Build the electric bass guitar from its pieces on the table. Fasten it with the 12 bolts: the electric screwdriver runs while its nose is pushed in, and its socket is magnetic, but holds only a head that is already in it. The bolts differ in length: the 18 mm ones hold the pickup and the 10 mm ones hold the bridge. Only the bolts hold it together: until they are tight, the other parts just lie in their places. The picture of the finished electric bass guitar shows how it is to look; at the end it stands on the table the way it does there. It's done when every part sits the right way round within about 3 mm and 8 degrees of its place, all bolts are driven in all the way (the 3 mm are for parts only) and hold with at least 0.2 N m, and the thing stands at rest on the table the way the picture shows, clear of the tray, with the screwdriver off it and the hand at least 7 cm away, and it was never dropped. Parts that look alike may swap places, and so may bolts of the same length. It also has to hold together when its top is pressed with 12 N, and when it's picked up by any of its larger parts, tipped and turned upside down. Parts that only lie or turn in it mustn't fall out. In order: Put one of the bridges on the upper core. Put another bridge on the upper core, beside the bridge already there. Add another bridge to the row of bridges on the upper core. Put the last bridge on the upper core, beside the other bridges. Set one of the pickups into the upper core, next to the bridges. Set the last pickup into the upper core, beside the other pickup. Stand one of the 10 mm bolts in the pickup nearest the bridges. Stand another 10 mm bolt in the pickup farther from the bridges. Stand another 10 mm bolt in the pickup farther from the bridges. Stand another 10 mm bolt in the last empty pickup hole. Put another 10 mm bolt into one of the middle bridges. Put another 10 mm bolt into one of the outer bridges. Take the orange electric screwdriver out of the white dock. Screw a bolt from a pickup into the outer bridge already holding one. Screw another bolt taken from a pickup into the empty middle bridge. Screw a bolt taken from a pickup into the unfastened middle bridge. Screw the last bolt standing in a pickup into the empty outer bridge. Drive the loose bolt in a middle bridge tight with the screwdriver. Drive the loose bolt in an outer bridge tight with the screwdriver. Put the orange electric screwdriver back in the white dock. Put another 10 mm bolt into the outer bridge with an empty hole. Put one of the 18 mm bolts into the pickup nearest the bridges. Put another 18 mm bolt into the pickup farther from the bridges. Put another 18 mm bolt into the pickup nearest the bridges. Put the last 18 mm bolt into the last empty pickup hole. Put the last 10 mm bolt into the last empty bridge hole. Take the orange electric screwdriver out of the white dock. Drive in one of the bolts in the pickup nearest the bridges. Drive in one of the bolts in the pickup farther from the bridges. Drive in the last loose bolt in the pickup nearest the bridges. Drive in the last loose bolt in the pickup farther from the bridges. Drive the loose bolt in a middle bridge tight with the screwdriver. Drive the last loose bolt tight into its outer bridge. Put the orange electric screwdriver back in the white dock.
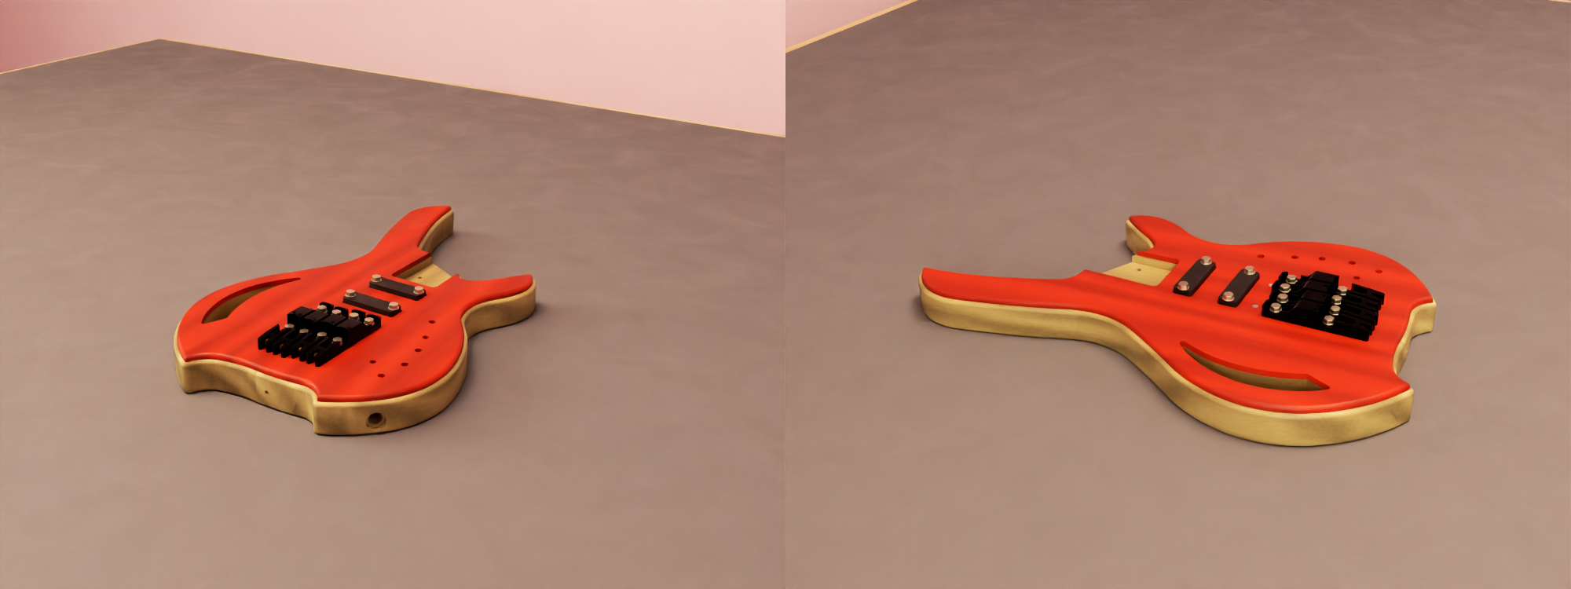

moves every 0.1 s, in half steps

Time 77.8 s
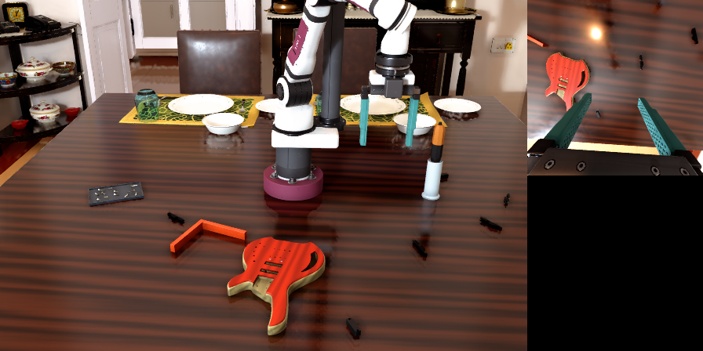C525 R558606510500600501600500493080

hold
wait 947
R502506500500504500500
R506512501498508502500
R512522502499512504500
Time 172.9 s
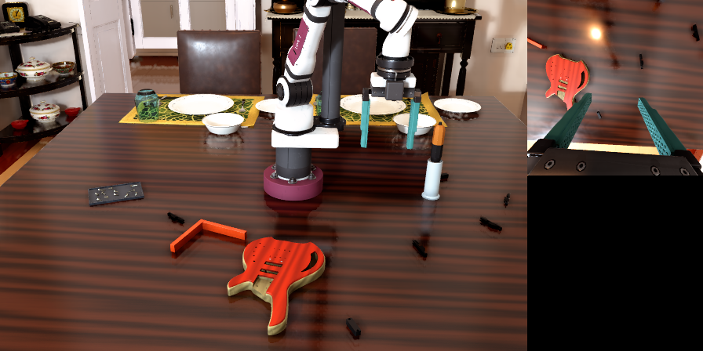C525 R558607510499600501600501491080

R517532504499518506494
R521546505497526507500
R525554508495530507500
R529560508493534509500
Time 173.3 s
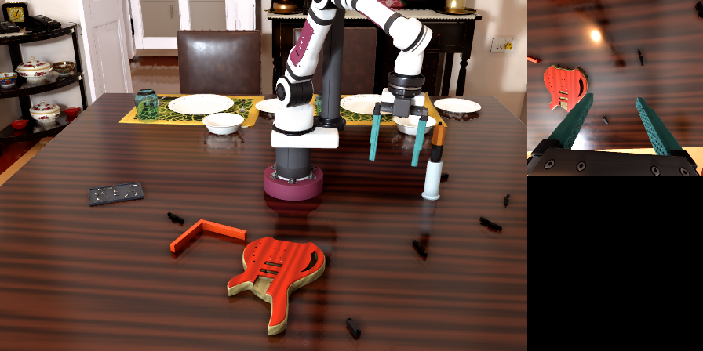C525 R563618511494600499595506471074

R532562510493536509500
R532566510493536507500
R532566512493536507500
R532562512491538507500
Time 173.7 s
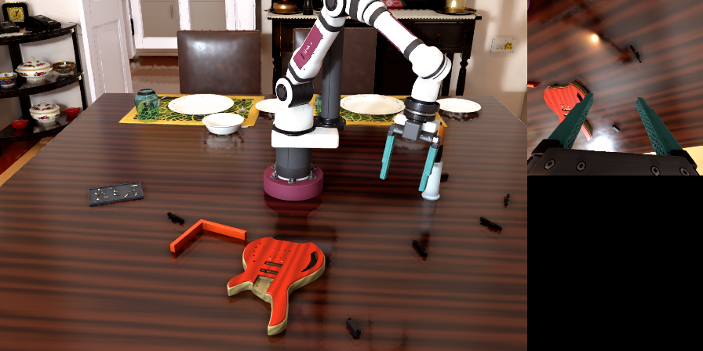C525 R570632513486599497584510446074

R530562512491538507500
R530562512491536507500
R530564512491536505500
R528562514489536506500
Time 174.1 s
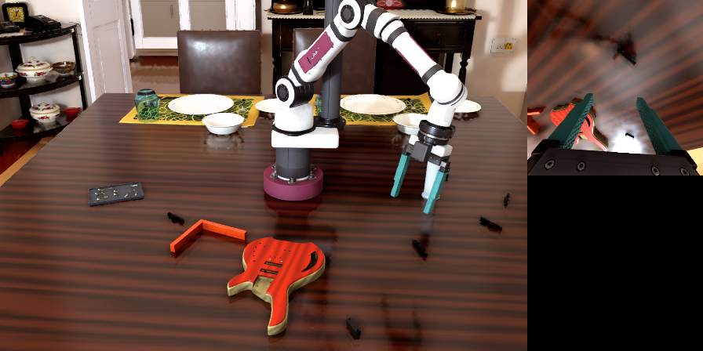C525 R576645516479598495565510425074

R529564516489536506500
R529564516489538506500
R528562514488536504500
R527558516490534503500
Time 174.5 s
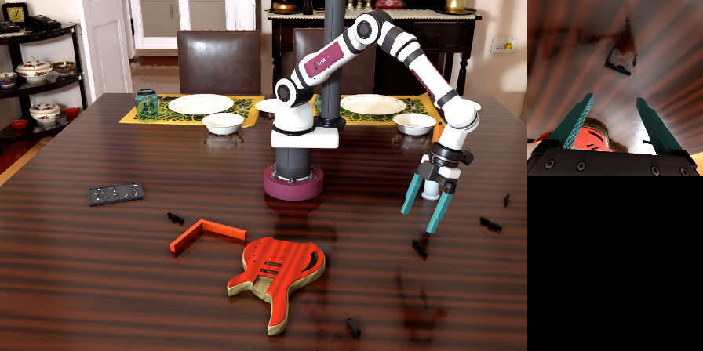C525 R581658519472596494543506410074

R524550515490532503500
R520536513490528503500
R516524512490524503500
R513524508494518501500
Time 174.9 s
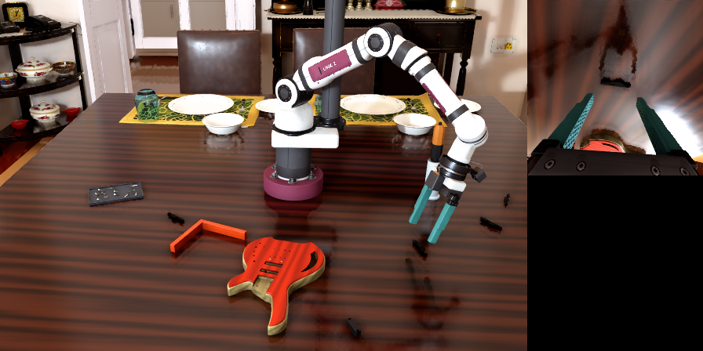C525 R585666522468594493524501403074

R511530507496512501500
R507528503498508500500
R502520502498504498500
R500510500
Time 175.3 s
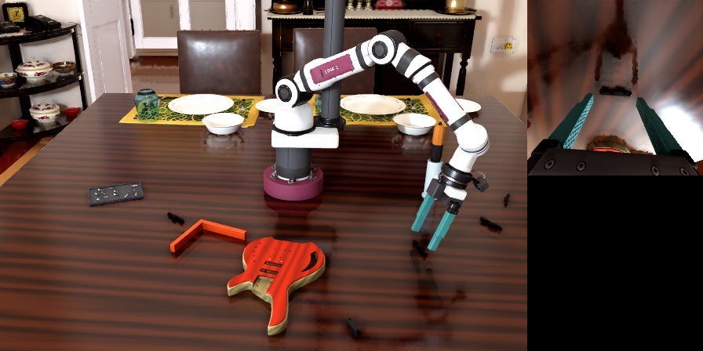C525 R586671523467594494519500402074

hold
hold
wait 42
R500504500
R502510500
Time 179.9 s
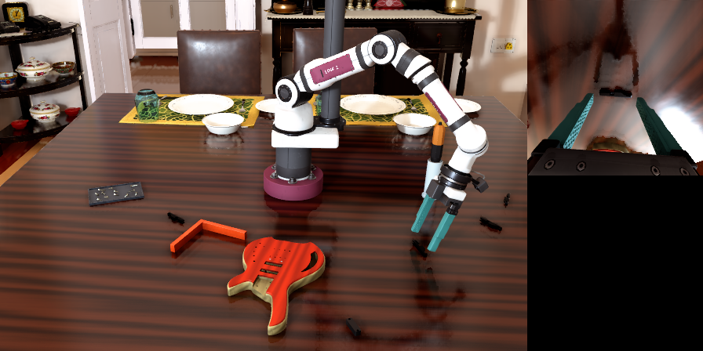C525 R586671523468594493519500402074

R502516500
R502520500
R500518500
R500516500
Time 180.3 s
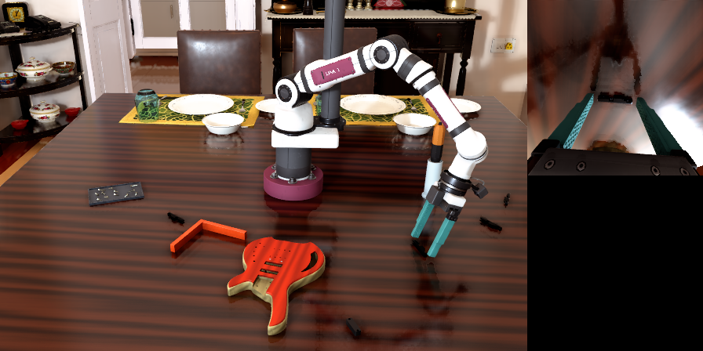C525 R586675523468594494519500402074

R500512500
R500510500500500500484
hold
hold
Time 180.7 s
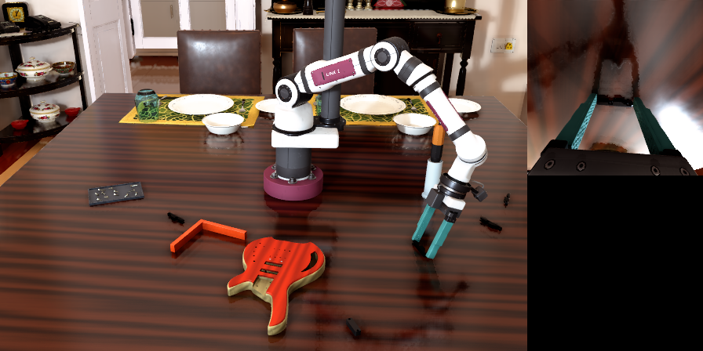C525 R586677523468594493519499402063

hold
hold
R500502500500500500493
R500502500500500500504
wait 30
R500498500
R500490500
R496478499
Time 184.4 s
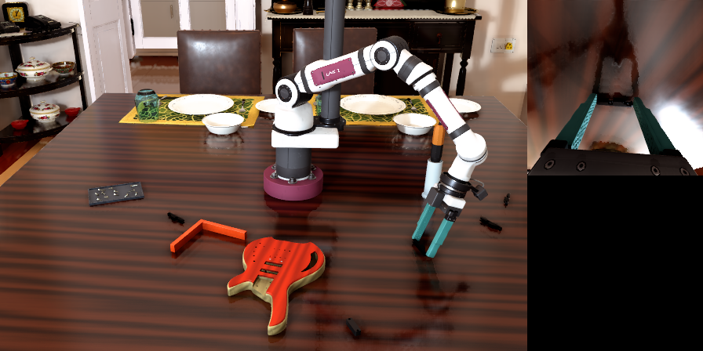C525 R586675523468594493519500402063

R487464496503502495500
R477456491506504487500
R462456487509506479500
R447464483512508474500
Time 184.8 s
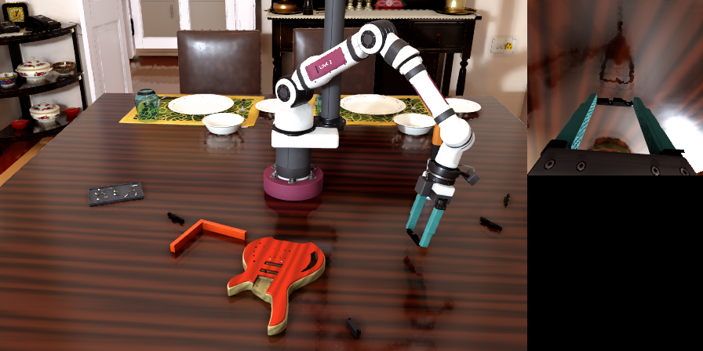C525 R582668521477597497517501401063

R437476483512510470500
R433484483512510468500
R431490484509512466500
R429494484507512465500
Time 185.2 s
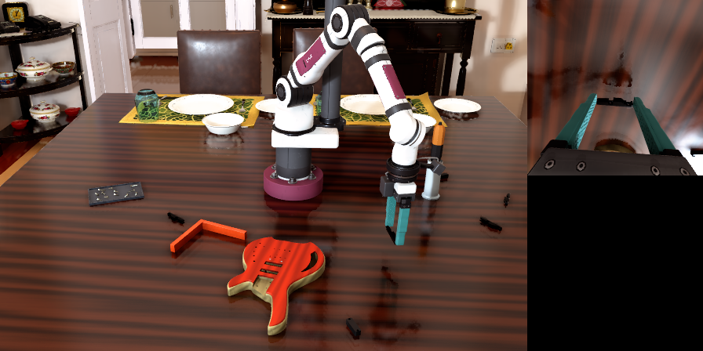C525 R566664517504600507509506401063

R429496486507512465500
R429496484505512467500
R429498486503512467500
R429500486501512467500
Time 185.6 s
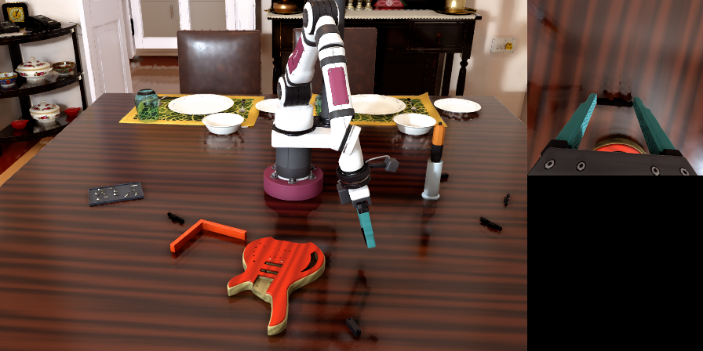C525 R553664515527596508503508400063

R432498490501514465500
R432498491499514466500
R434498493497514466500
R435498495495514466500
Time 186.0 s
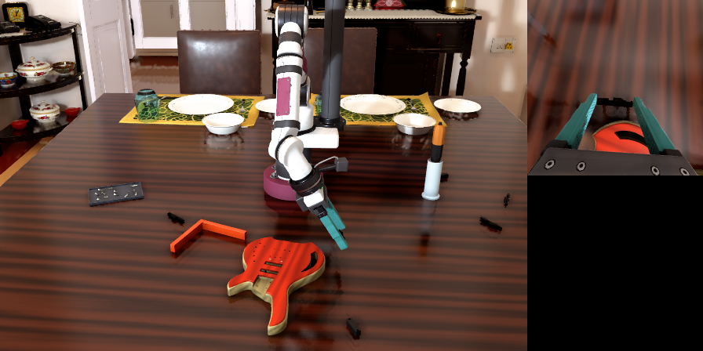C525 R539663513552585504494508400063

R437494497493514467500
R439494499494514469500
R439494499494514469500
R439496499491514467500
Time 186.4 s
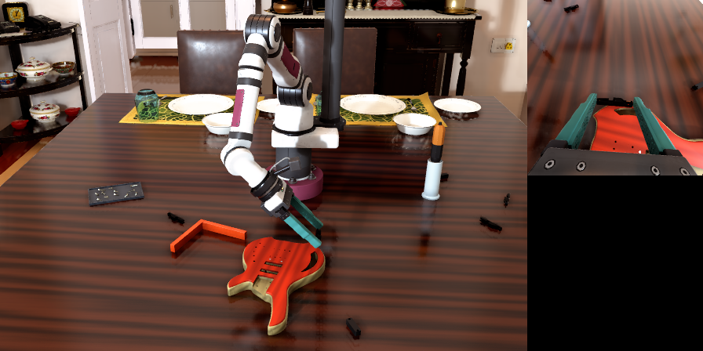C525 R525662512573568492484505401063

R439498499491516467500
R443500500492516469500
R445502500490516471500
R449504499490514473500
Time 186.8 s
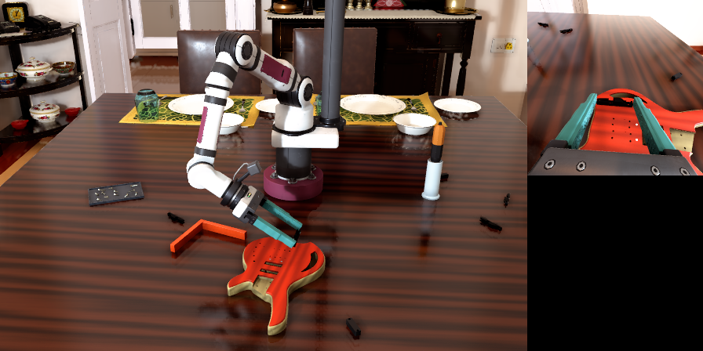C525 R514661512584551480475503403063

R456506500493512477500
R464510501493512481500
R472512502494510485500
R478514503496508488500
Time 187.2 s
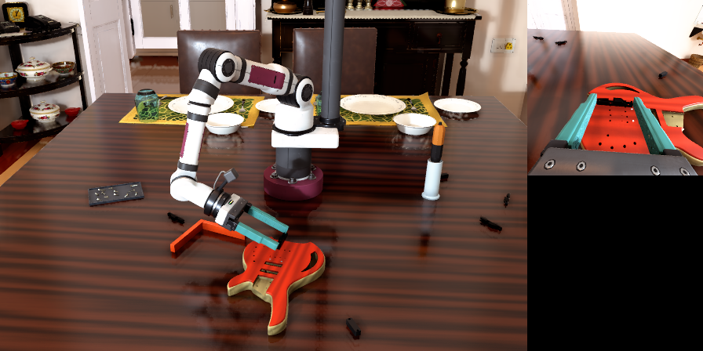C525 R506663512588535469467502406063

R486514502
R494514501500502498500
hold
R500502500
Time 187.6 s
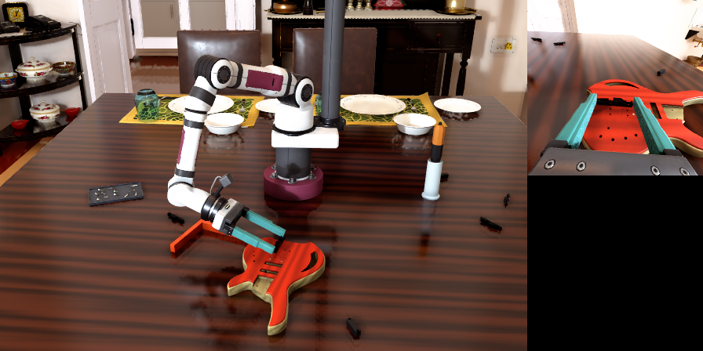C525 R504666512589533468465502406063

hold
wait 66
R500502500
R500506500
R500512500
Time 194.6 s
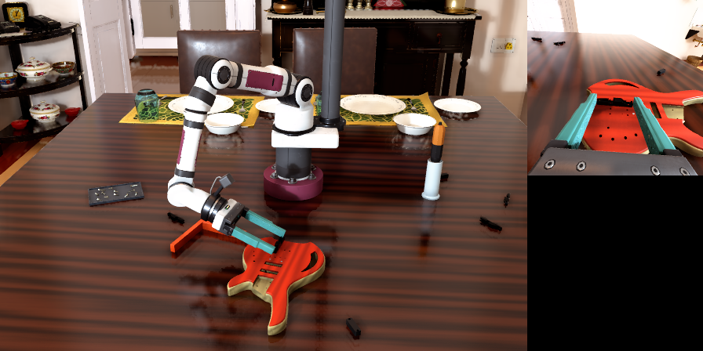C525 R504666512589534468465502406063

R500516500
R500516502
R500514502500500500500
R500510500
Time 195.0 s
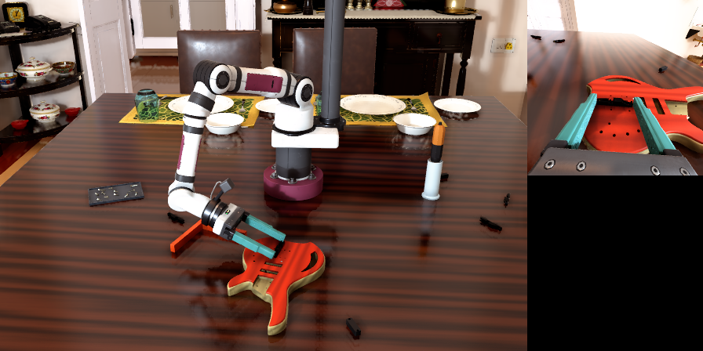C525 R504669513589533468465502406063

hold
hold
R500502500
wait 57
R500504498
